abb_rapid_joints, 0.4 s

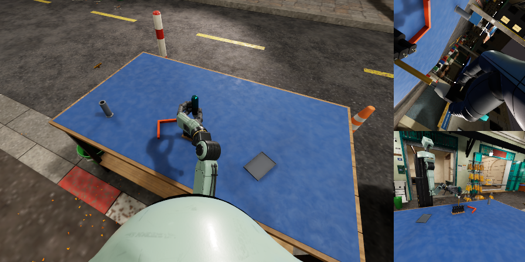R joints 13 -1 125 39 -50 -120, 656 -46 240, 92 -37 -13, 36 93 -5, 24, tips 18 30 149, 27 73 150, 5 73 150, -16 72 146. Torso joints 590. Base. Camera 104 -7 803, 61 -6 -79, -10 -100 0
MoveAbsJ [13.1,-1.5,125.3,38.5,-49.7,-119.6], vmax, fine, tool0;
g_MoveTo 23.9;
Set_thumb [18.2,30.3,149.3];
Set_index [27.3,73.2,149.7];
Set_middle [5.1,73.3,149.6];
Set_ring [-16.4,72.0,146.0];
Set_torso [590.4];
Set_base [0.0,0.0,0.0];

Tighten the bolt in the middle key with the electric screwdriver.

MoveAbsJ [13.2,-1.6,124.9,38.8,-49.4,-120.0], vmax, fine, tool0;
g_MoveTo 8.5;
Set_thumb [20.1,57.8,141.3];
Set_index [27.3,58.1,144.7];
Set_middle [5.4,68.5,147.8];
Set_ring [-15.9,67.5,144.4];
Set_torso [586.8];
